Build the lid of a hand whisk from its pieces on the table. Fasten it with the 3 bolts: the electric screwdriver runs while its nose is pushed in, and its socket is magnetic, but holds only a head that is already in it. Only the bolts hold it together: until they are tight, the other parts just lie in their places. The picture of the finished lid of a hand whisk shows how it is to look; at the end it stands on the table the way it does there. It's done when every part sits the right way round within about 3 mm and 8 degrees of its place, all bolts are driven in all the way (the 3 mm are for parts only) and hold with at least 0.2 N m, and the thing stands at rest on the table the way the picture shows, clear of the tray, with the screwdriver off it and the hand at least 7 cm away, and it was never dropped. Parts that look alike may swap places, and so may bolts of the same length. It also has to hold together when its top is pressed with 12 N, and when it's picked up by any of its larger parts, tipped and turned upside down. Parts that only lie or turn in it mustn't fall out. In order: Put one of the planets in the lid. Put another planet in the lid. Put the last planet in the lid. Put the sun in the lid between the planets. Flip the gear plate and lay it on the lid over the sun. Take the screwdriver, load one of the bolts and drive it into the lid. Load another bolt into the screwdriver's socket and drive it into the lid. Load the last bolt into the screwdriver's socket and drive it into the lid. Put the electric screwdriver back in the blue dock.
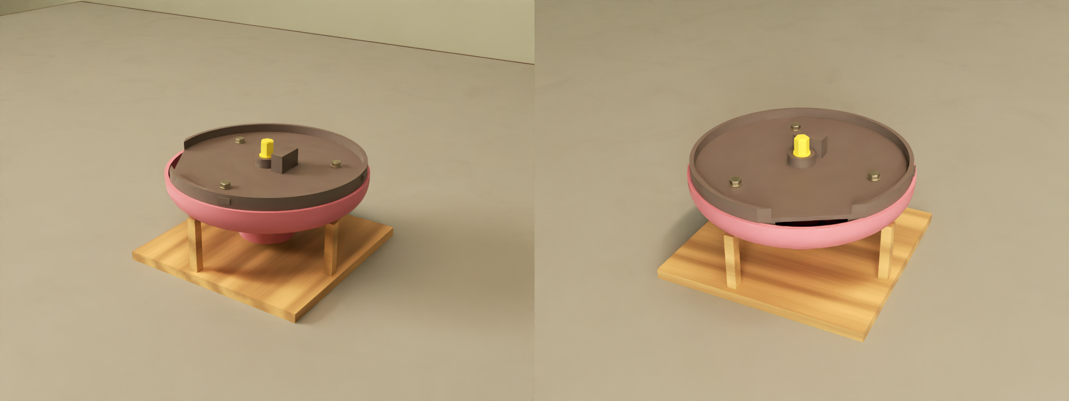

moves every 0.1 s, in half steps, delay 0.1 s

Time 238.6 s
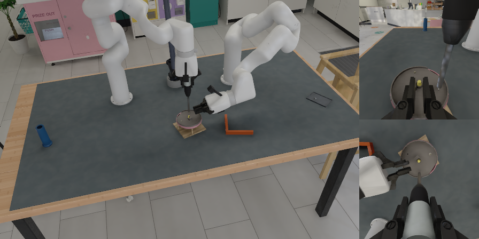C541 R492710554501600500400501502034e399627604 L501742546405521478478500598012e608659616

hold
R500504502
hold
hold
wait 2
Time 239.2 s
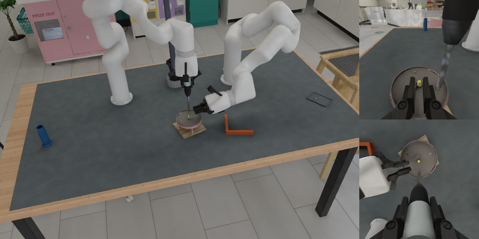C541 R492710554501600500400501502034e399627604 L501742546405521478478500598012e608659616

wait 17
R500502500
R500500500
R500498500
R502496500
hold
hold
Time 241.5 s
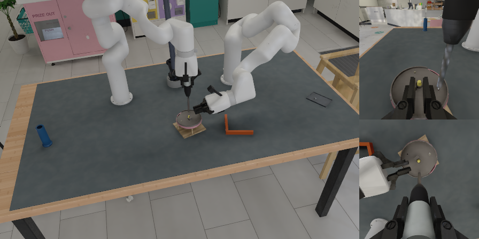C541 R492710554500600500400500502034e399627604 L501742546405521478478500598012e608659616

hold
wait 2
R500496500
hold
hold
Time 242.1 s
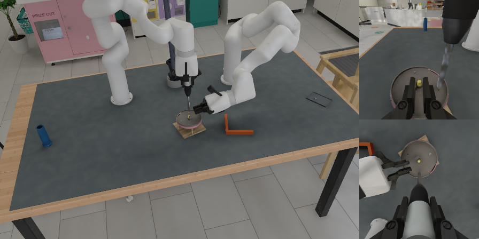C541 R492709554501600500400501502034e399627604 L501742546405521478478500598012e608659616

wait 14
R502500500
hold
hold
hold
hold
hold
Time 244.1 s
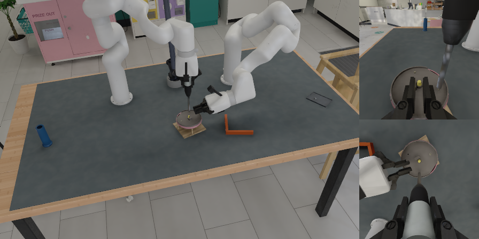C541 R492709554501600500400501502034e399627604 L501742546405521478478500598012e608659616

hold
R500500498
hold
R498500498
hold
R498498500
hold
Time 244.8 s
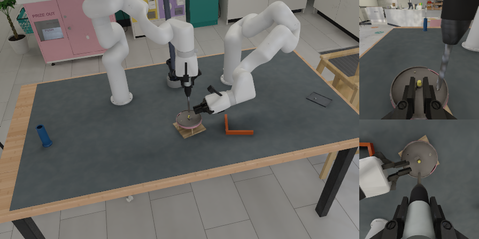C541 R492710554501600500400501502034e399627604 L501742546405521478478500598012e608659616

hold
hold
hold
R502500500
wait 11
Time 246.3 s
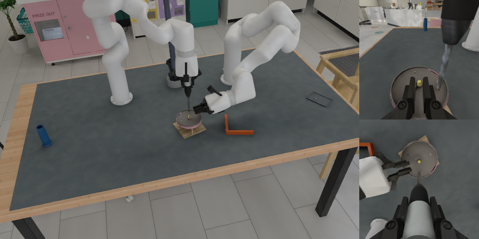C541 R492710554501600500400501502034e399627604 L501742546405521478478500598012e608659616

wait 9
R498496502
R498494502
R500492500
R502490498
hold
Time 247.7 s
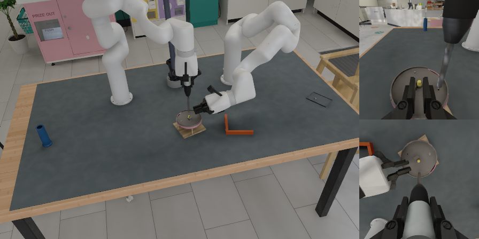C541 R492709554500600500400501502034e399627604 L501742546405521478478500598012e608659616

hold
hold
hold
hold
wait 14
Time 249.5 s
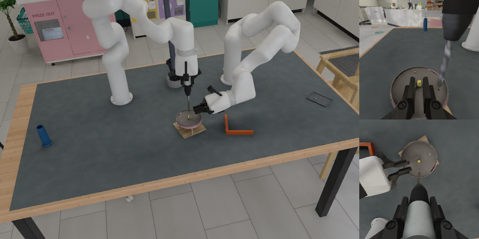C541 R492708554501600500400501502034e399627604 L501742546405521478478500598012e608659616

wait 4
R500500502
R500502502
hold
R500500500
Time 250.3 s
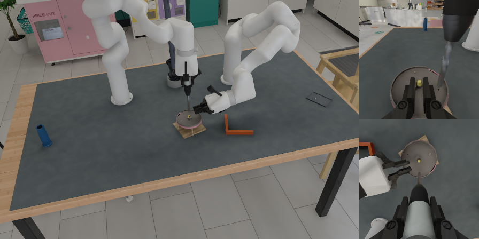C541 R492709554501600500400501502034e399627604 L501742546405521478478500598012e608659616

R500500500
hold
R500500498
R500502498
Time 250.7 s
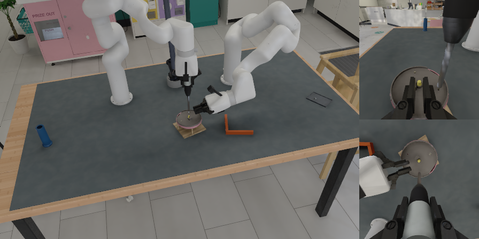C541 R492709554501600500400501502034e399627604 L501742546405521478478500598012e608659616

R500502500
R500500502
hold
R500500502
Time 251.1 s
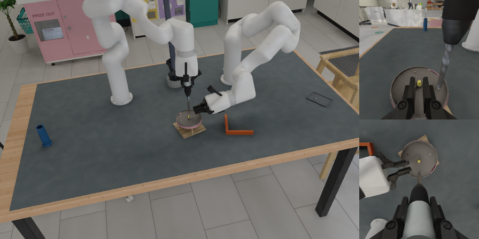C541 R492710554501600500400501502034e399627604 L501742546405521478478500598012e608659616

R502500502
R502500500
hold
R500498498
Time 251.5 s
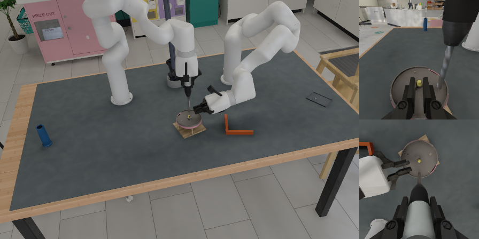C541 R492710554500600500400500502034e399627604 L501742546405521478478500598012e608659616

R499496496
R498496498
hold
hold
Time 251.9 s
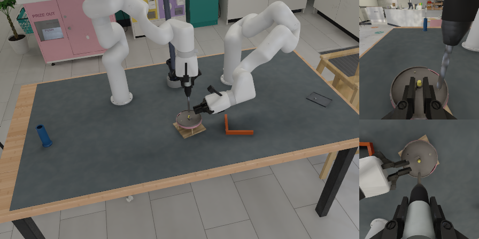C541 R492710554501600500400501502034e399627604 L501742546405521478478500598012e608659616

hold
R500500502
hold
hold
R500500500
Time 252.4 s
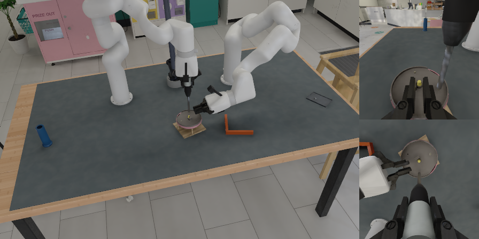C541 R492710554501600500400501502034e399627604 L501742546405521478478500598012e608659616

hold
hold
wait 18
R500500500
R500504500
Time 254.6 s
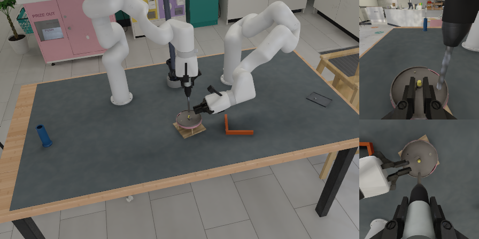C541 R492710554501600500400501502034e399627604 L501742546405521478478500598012e608659616

R500508500
R498510500
R498512500
R496512503
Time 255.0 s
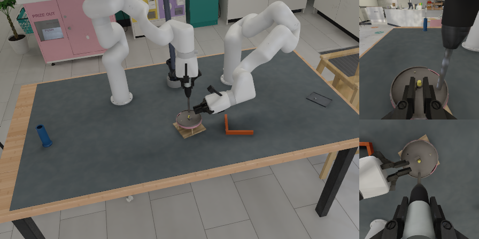C541 R492711554501600500400501502034e399627604 L501742546405521478478500598012e608659616

R496510503
R494510503
R496512503
hold
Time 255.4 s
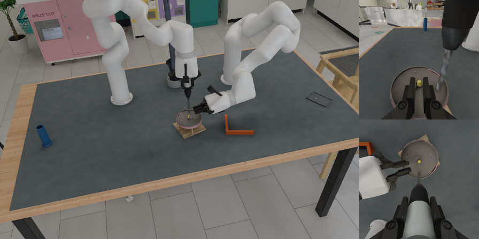C541 R491712554501600499400501502034e399627604 L501742546405521478478500598012e608659616

R496512501
hold
R496512503
R496512503
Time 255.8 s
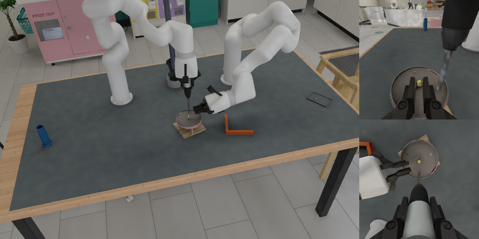C541 R491712554502600499400502502034e399627604 L501742546405521478478500598012e608659616

R496514503
hold
hold
hold
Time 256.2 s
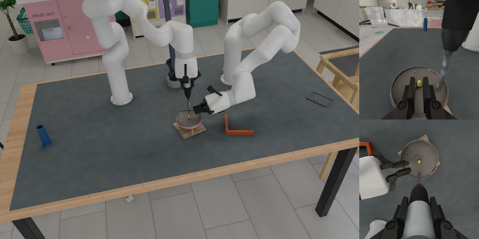C541 R491712554502600499400502502034e399627604 L501742546405521478478500598012e608659616

hold
hold
hold
Re507500507
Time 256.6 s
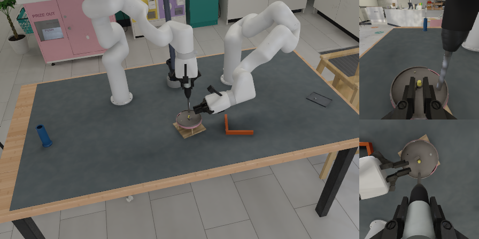C541 R491712554502600499400502502034e399627604 L501742546405521478478500598012e608659616

hold
R496514503
L494500499500500502488
L479500496
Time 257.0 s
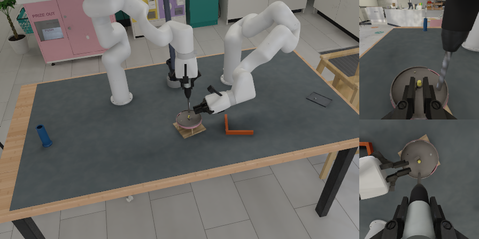C541 R491712554502600499400502502034e399627605 L501742546405520478478500598012e608660616

L466502492e493514473
R494514501 L464504493
L473510495
L485512497
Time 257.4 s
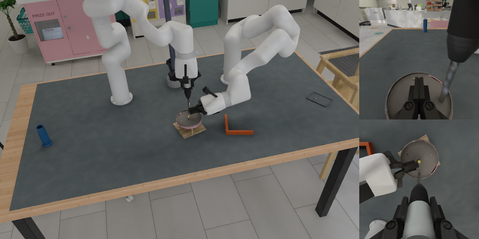C541 R491712554502600499400502502034e399627605 L494743544404520479478500598000e607664610

R496512503 L494512499
R496514503 L498510502
L502508500
L500506500
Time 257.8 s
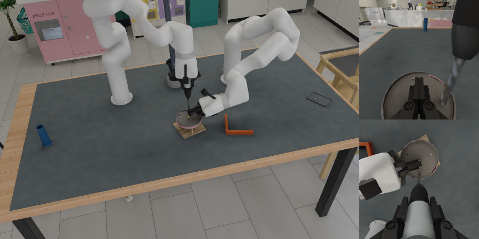C541 R491713554502600499400502502034e399627605 L494745544404520478478500598000e608666608

L500506500
hold
hold
R494514503
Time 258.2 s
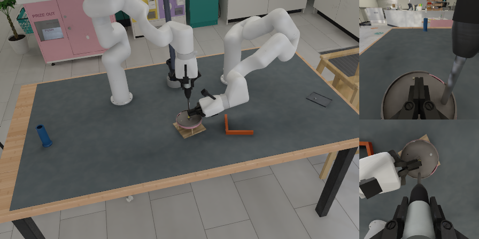C541 R492713554501600499400501501034e399627605 L494745544404520478478500598000e608666608

hold
hold
R496514501
hold
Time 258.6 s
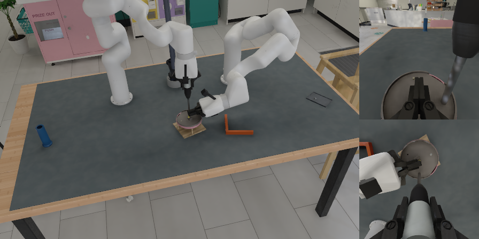C541 R491713554502600499400502502034e399627605 L494745544404520478478500598000e608666608

hold
hold
hold
hold
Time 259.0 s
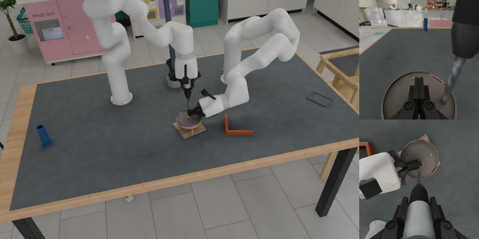C541 R491713554502600499400502502034e399627605 L494745544404519478478500598000e608666608

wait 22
R496512503
R496506501
R498500500
R500494498
R502488500
R502480500
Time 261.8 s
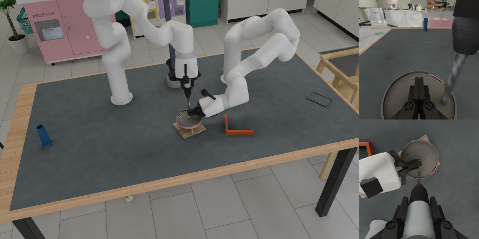C541 R492712554501600500400501502034e399627605 L494745544404519478478500598000e608666608

R502468500
R502462498
R500466498
R500464498
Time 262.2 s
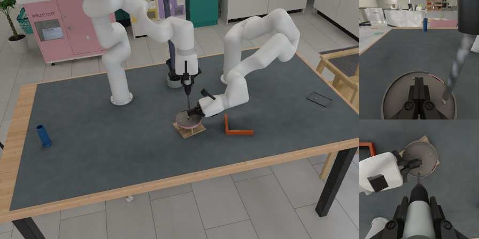C541 R492706554501600500400501502034e399627605 L493745544404519479478500598000e608666608

R500460498 L504498501500500498514
R495460495 L508488500500500498503
R492460491 L517478503
R489462484 L530476507
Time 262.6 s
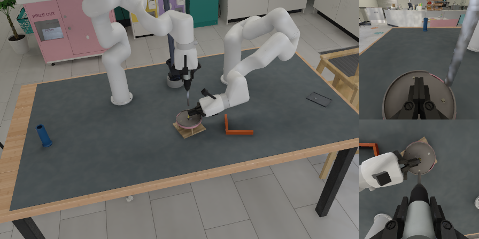C541 R491698553501600500400501502034e398627606 L495744544404520478478500598006e608663611

R486470478 L551480511
R483474475 L570484515e499456559
R483480477 L575488518508498500500
R488484482 L567494518522496498500
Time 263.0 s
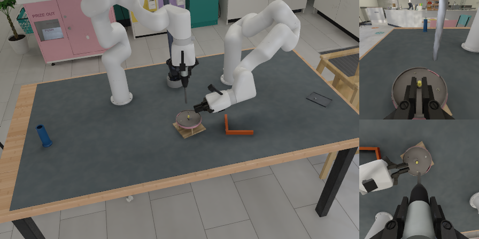C541 R488692549501600500400501502034e397627606 L506740547405521478477500597008e607654623

R492490489 L558500517532494496500
L558504517536492497500
L562506517536490497500e459456530
R500498500 L564508516538490495500
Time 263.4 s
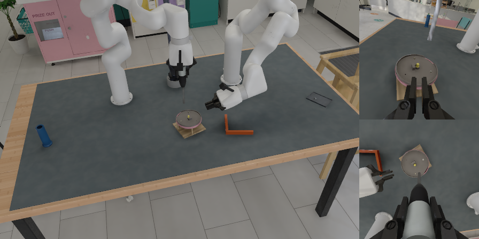C541 R486691547501600500400501502034e397627606 L519740551407528478472478593008e600644631

L562506517538490495500
L564508516536488495500
L562506517534488496500
L565506518536488495500e456474513
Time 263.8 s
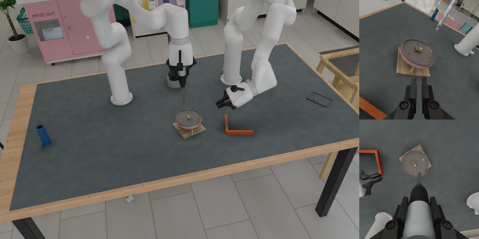C541 R486691547501600500400501502034e397627606 L533742554410537479463456582008e591637636

L560506517533488494500
L560508517533486494500
L560510517533484494500
L560508515534484496500
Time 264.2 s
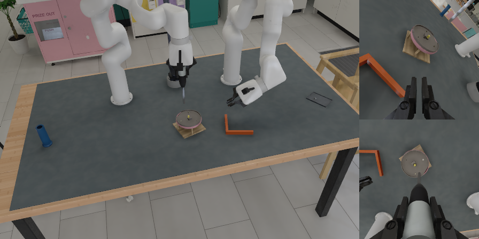C541 R486691547501600500400501502034e397627606 L546743558414546480453439564008e583633638

L562508515533482494500
L562506517533482494500e473490499
L561506519533482494500
L565508518531480494500
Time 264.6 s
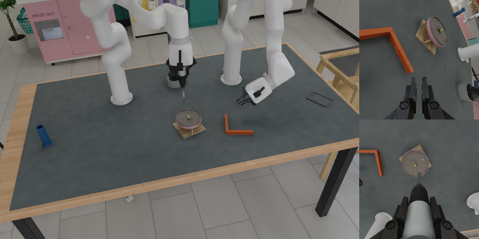C541 R486691547501600500400501502034e397627606 L559745562418555481443428540008e579632638

L567510520531480492500
L559510521531480494500
L563508519531478492500
L564506516531478492500
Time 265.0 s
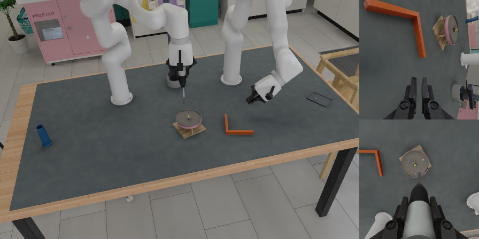C541 R486691547501600500400501502034e397627606 L572747566424562483435425513008e579631639

L562504515529478492500
L560506517527476493500e500500498
L560506517527476493500
L560506515529476490500
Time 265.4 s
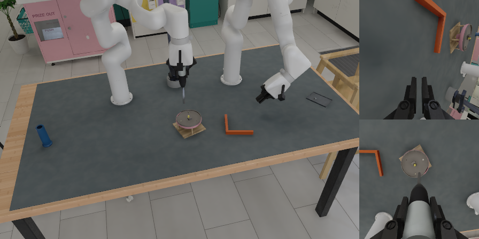C541 R486691547501600500400501502034e397627606 L585748570430570484432428486008e579632640

L562508517529474490500
L560508515527474491500
L563506519525472493500
L563506519525472491500
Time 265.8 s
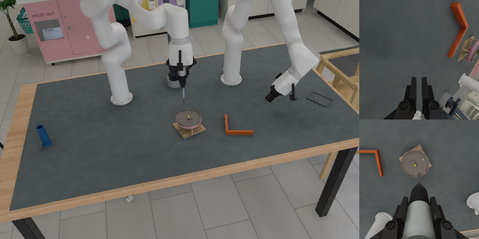C541 R486691547501600500400501502034e397627606 L598750573437577486433438459008e582632641

L563506521525472491500e506502497
L558506517523474492500
L560506515522472490500
L564508514522470490500
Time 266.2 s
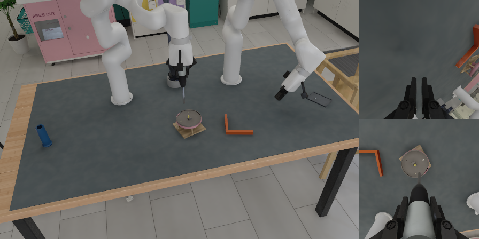C541 R486691547501600500400501502034e397627606 L611751578444582488441451436008e584633641

L564508516522470490500
L563508521522470490500
L567506518520468490500
L562506517519470490500e513508493
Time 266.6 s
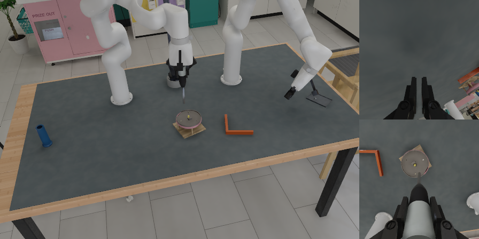C541 R486691547501600500400501502034e397627606 L625753582453588490455467417008e588635641

L562508517519470490500
L562508515518468488500
L562508515518468488500
L559506511516468489500
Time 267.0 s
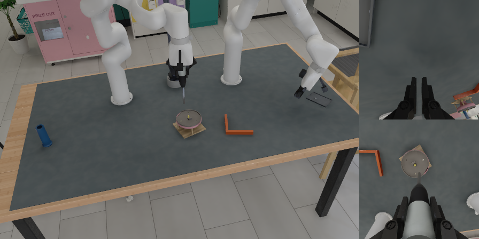C541 R486691547501600500400501502034e397627606 L639754585462592492474481405008e591637640

L556506516516468489500
L554504518514466489500
L547504511514468489500
L541504514514468489500e510506508
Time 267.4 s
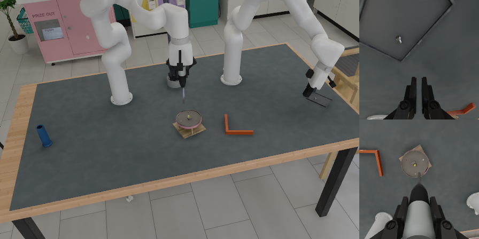C541 R486691547501600500400501502034e397627606 L650755588470595495497494400008e594639640

L534506510510476490500
L537514513505484493500
L532518508502492498500
L522522508
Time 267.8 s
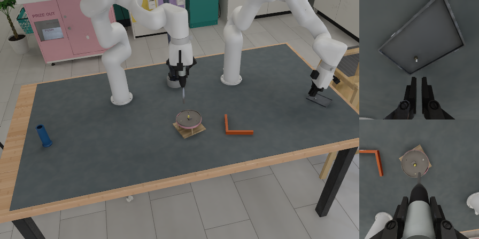C541 R486691547501600500400501502034e397627606 L658757591476597497513500401008e598641641

L506520501
hold
hold
hold
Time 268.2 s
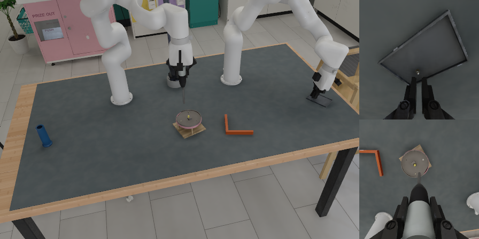C541 R486691547501600500400501502034e397627606 L660760591476597497514500401008e600642641

hold
L500500500
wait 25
L500504500
L498510502
L496514503
L496512503
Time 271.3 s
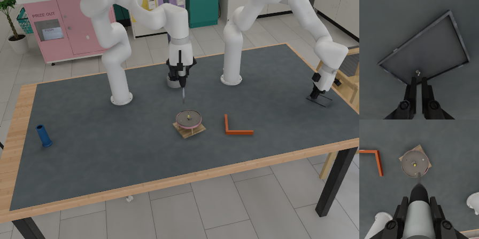C541 R486691547501600500400501502034e397627606 L660762592476597497514500401008e600643642

L498508500
L500506498
L500504498
L500504500
